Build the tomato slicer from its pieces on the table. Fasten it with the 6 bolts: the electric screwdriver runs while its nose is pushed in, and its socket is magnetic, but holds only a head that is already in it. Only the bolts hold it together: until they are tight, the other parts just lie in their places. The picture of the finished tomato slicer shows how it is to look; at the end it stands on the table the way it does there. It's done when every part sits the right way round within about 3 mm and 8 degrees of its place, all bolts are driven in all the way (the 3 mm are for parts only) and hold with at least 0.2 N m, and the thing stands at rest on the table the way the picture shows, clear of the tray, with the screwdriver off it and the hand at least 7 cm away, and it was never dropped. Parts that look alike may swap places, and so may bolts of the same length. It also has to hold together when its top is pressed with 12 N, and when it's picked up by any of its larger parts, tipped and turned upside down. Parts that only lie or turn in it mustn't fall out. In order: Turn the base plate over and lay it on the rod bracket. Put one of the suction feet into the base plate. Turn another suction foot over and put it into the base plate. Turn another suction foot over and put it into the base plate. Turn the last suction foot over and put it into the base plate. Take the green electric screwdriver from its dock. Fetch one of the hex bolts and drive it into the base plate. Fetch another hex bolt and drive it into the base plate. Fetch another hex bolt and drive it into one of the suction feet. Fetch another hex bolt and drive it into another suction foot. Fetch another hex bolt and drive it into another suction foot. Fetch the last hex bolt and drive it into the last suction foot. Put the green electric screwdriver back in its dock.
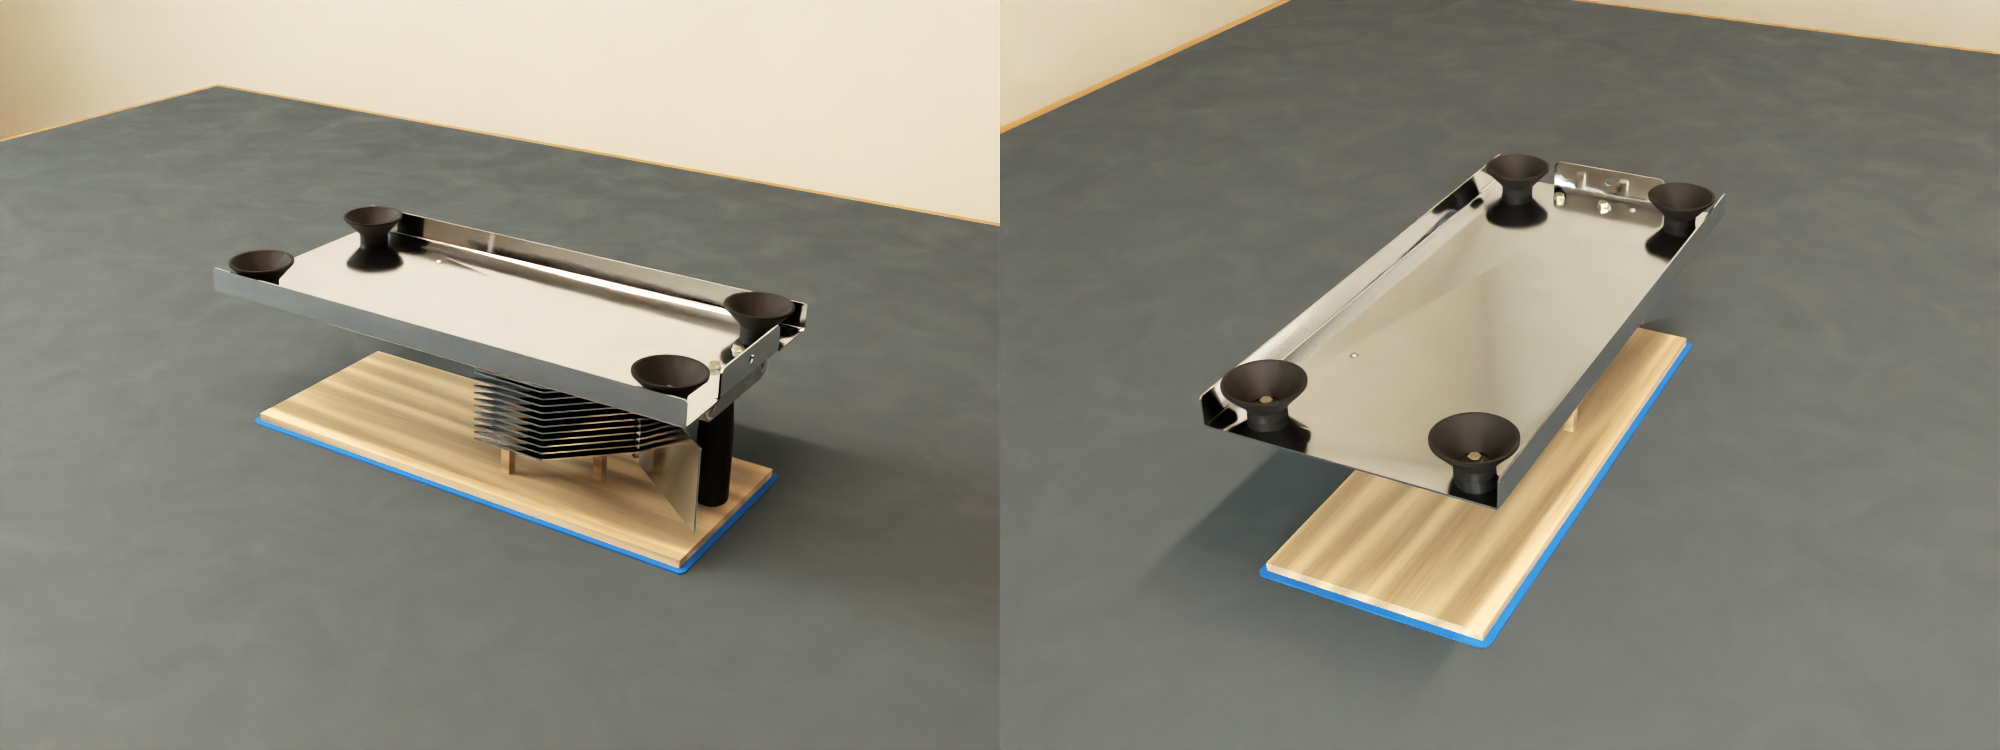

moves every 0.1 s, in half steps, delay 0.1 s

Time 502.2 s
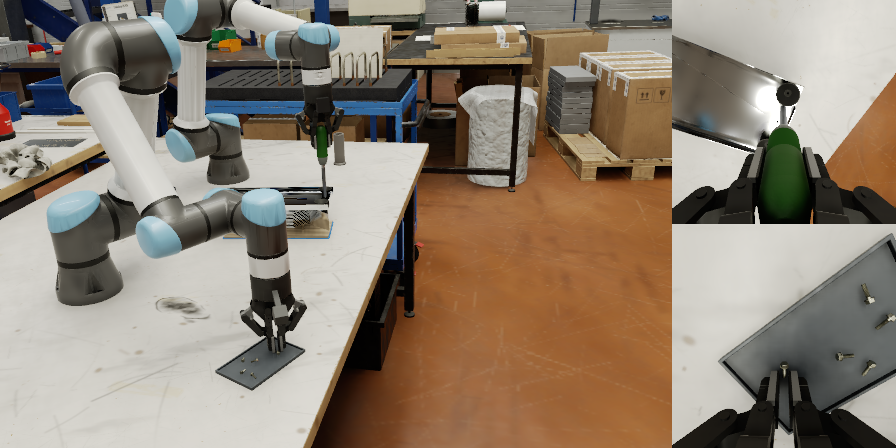C523 R462673516500600500404500473008 L484616672502600499596498527030

hold
R500498500
R500500500
L500512500
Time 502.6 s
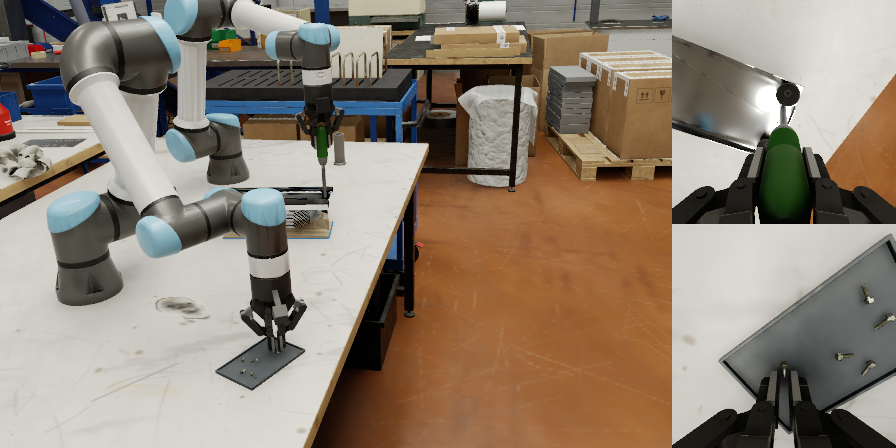C523 R462673516500600499404500473008 L484616672502600499596499527030

hold
hold
hold
L498510501500500500500
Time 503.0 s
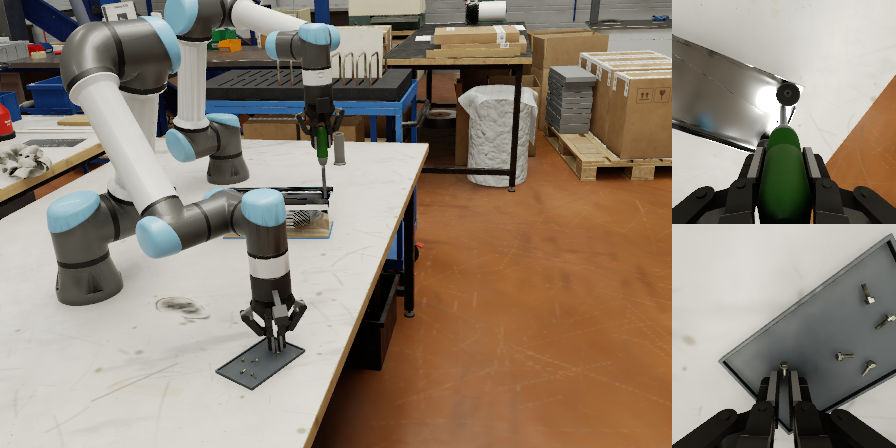C523 R462673516500600500404500473008 L484616672502600499596499527030

hold
L498512501
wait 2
R500502500
hold
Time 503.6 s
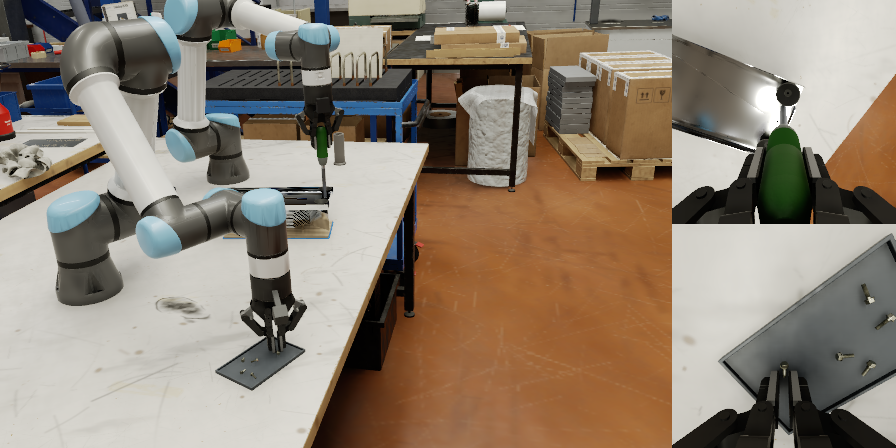C523 R462673516500600500404500473008 L484616672502600499596498527030

R500502500
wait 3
R500500500
R500498500
hold
R500500500
R500502500
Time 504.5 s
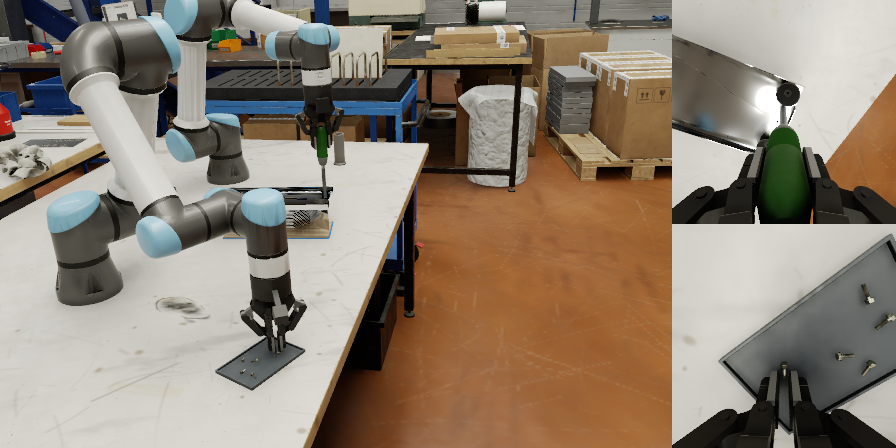C523 R462673516500600500404500473008 L484616672502600499596498527030

hold
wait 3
R500500500500500500492
hold
hold
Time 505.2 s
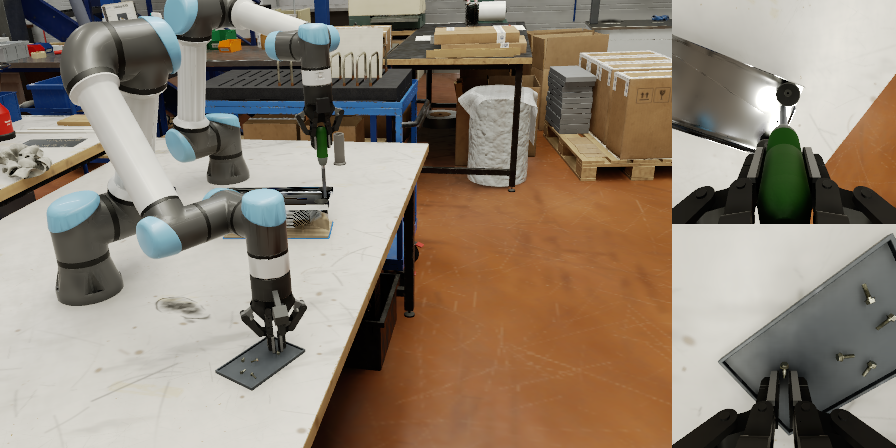C523 R462673516500600500404500473002 L484616672502600499596498527030

hold
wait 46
R500498500 L500510500
R499478509499498498500 L500500500
R496460522496494495500 L500486500
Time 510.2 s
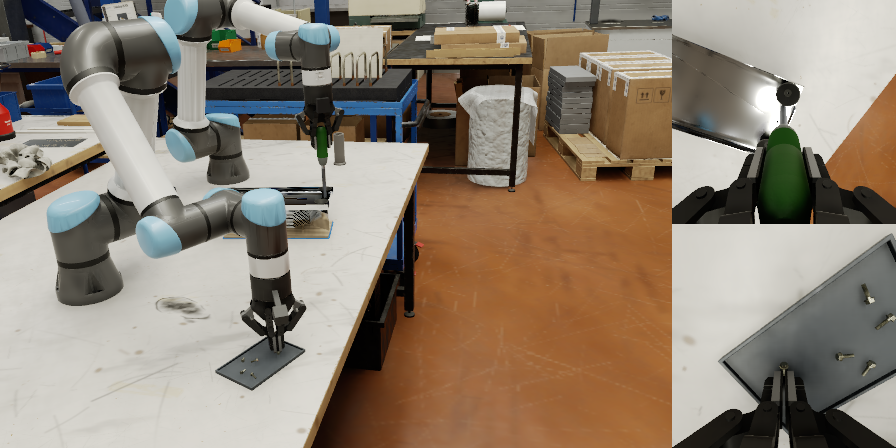C523 R462671516500600500404500472002 L484616672502600499596499527030

R494460550488488489500 L498476501
R492476578483482484500 L498468501
R491484593480480481500 L500462500
R487488596482480481500 L501464498
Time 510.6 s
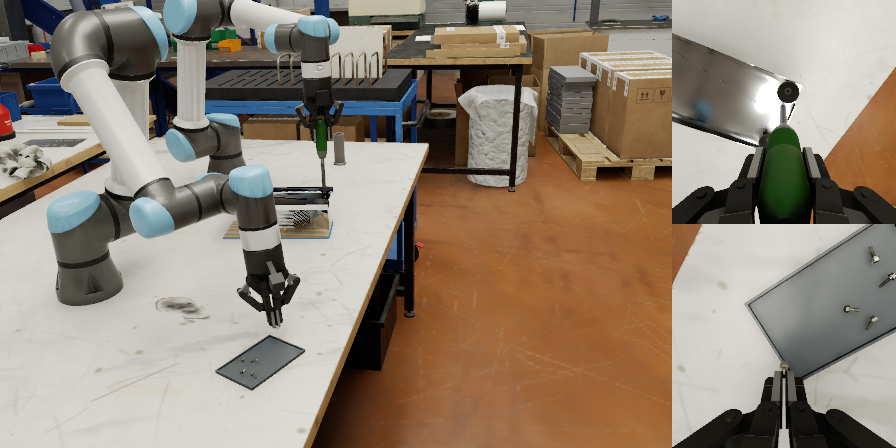C523 R461665531512599489408507461002 L484610672502600499596499527030

R485488596482478481500 L497470484501504504500
R485490596481476479500 L493476469500506508500
R486490598481478479500 L489480455502510512500
R487490594482478481500 L485484450500512515500
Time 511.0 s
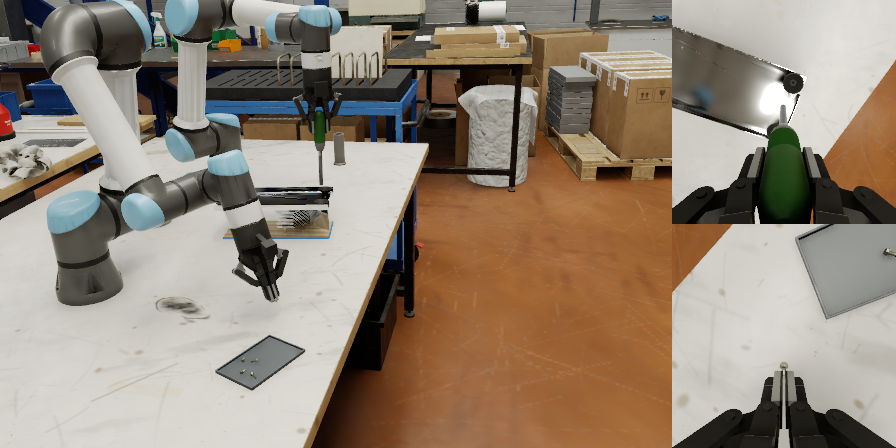C523 R457662553530593477418513445002 L483604666497600500597503523030

R488490591482478481500 L481490445500512515500
R491490593482478481500 L483496443500512515500
R489490595481478479500 L484500440501514516500
R490490597481476479500 L484498440501514516500
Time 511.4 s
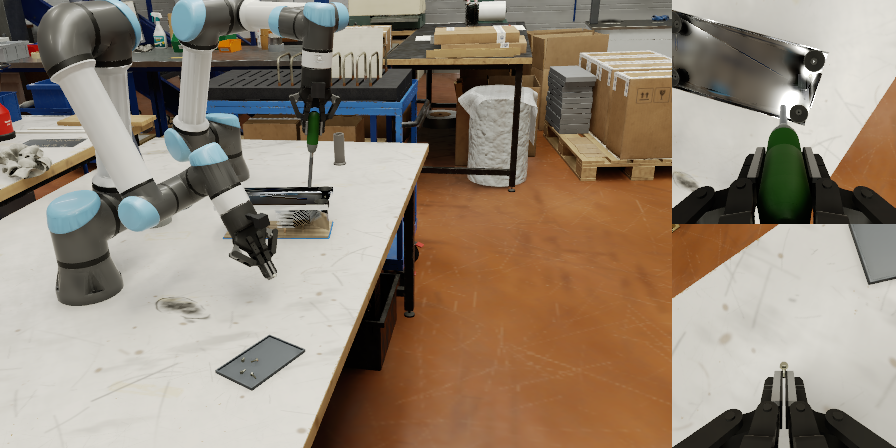C523 R455659573547583470430515430002 L479603653486599502598514513030

R490490599481476479500 L484498440501512516500
R490490599481476479500 L484498440499512517500
R488490598481478479500 L484500442499514517500
R488488598481478479500 L485498444501514516500
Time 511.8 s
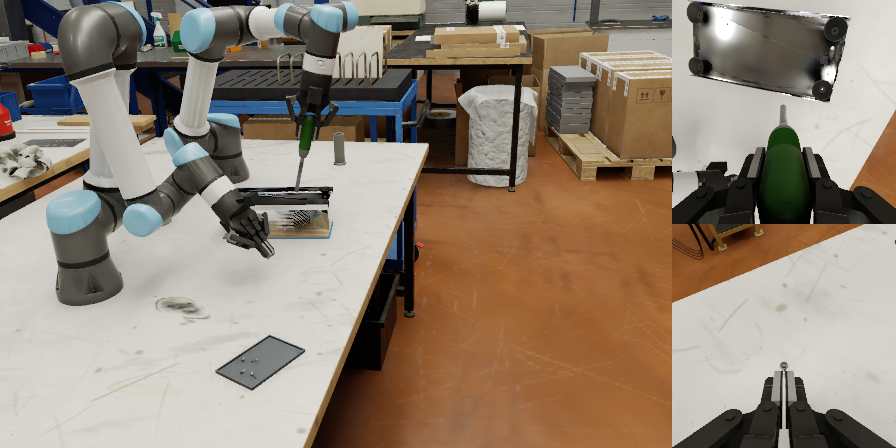C523 R452656594565569468445513417002 L475602640474597504597525504030

R490490597482478481500 L485498444501512516500
R492492598481476479500 L485500444501512516500
R492490598481476479500 L486504454500510515500
R490488597481478479500 L486508460500510513500
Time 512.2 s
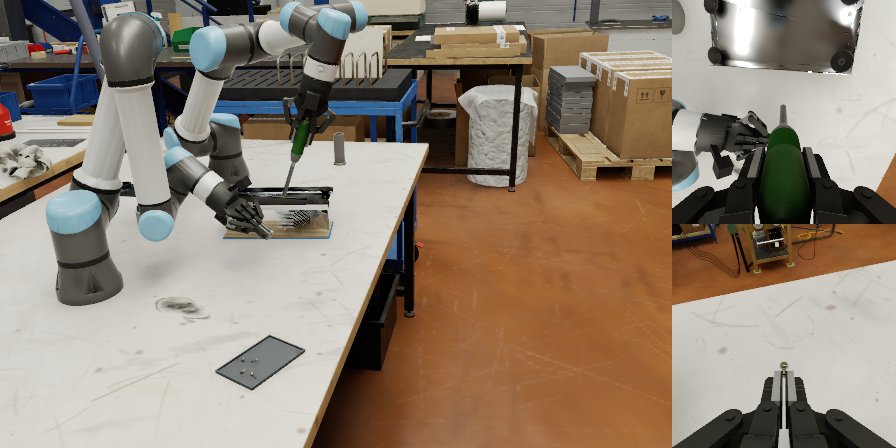C523 R449653616579554472462508408002 L472603629465593507593536495030

R490488591482480481500 L485510471500506508500
R493486580484482482500 L486516481500504506500
R501480552490488488500 L489518491499502504500
R509476524494494494500 L491518497501502502500
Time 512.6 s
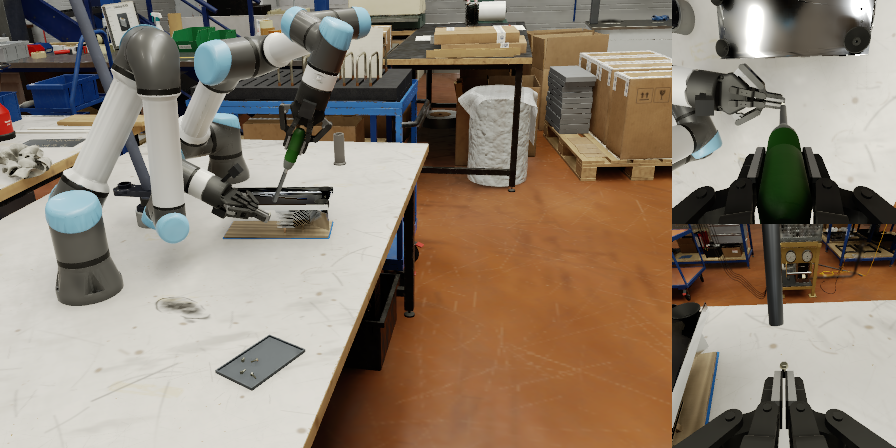C523 R447649632588541477474501403002 L469606624460591509591540492030

R509484508 L495510497
R505494503500498500500
hold
R500500500
